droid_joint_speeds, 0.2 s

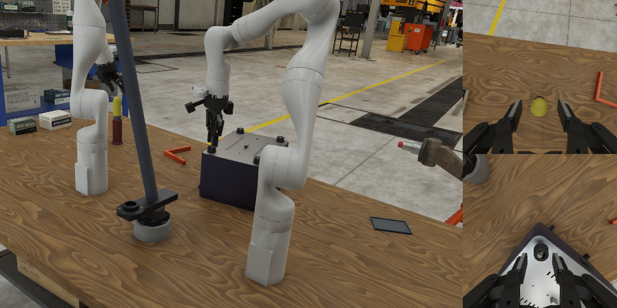R joints 20 34 -57 96 31 67 56, 296 35 206, 0 0 -100, 62 79 0, 41. L joints -38 11 19 117 -42 39 77, 406 618 239, 49 8 -87, 16 -99 0, 57. Camera -730 -706 627, 79 51 -35, 57 -82 10

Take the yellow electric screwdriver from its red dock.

[0.04, 0.06, 0.05, 0.07, 0.06, -0.11, -0.05, 0.53, 0.00, 0.00, 0.00, 0.00, 0.00, 0.00, 0.00, 0.34]
